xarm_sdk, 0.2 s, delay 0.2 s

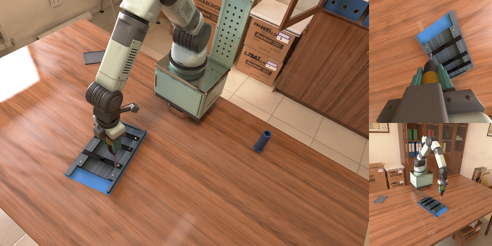R 470 -3 954, 0 0 -100, -13 -99 0, 37. Camera 781 397 1703, -56 -28 -78, -57 81 12
arm.set_servo_cartesian([470.0, -3.1, 954.3, -180.0, -0.1, -7.4])
arm.set_gripper_position(333)

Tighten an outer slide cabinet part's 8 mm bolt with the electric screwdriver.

arm.set_servo_cartesian([466.5, -3.9, 954.2, -180.0, 0.0, -7.4])
arm.set_gripper_position(0)
